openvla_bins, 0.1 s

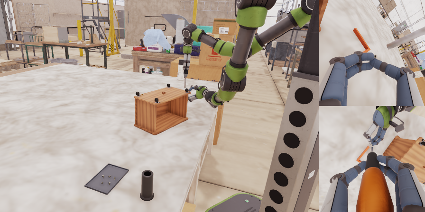R 175 -254 1511, -6 98 20, -5 20 -98, 19, tips 0 -18 145, 12 19 146, -12 16 146. L 178 -82 1550, -81 6 58, 24 -87 43, 0, tips 0 4 129, 12 -4 131, -12 -4 131. Base. Camera 565, 4 -93 -35

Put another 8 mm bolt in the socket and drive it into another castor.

129 117 127 128 128 128 8 128 128 128 128 128 128 128 128 128 128 128 128 128 128 128 1 128 126 126 128 130 127 128 130 127 128 128 128
